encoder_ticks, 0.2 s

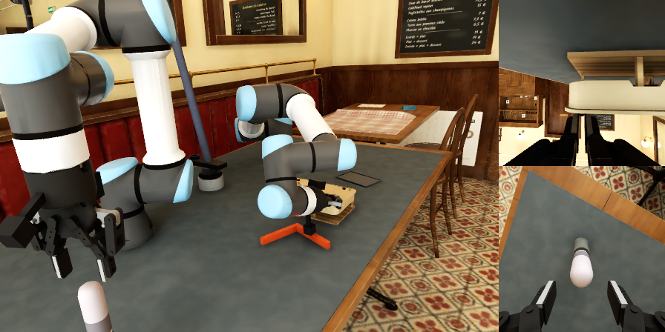R joints -51 3 104 107 90 12, 473 -719 994, -1 1 -100, -89 -45 1, 61. L joints 47 66 37 39 135 -19, 535 -43 843, 9 94 -32, -100 9 0, 6. Camera 913 -887 1257, -59 74 -32, 79 61 -6
1465,2080,3231,3262,3070,2184,61,2587,2799,2468,2497,3580,1830,6

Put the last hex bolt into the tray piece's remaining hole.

1465,2080,3231,3262,3070,2184,61,2589,2828,2425,2443,3586,1856,0
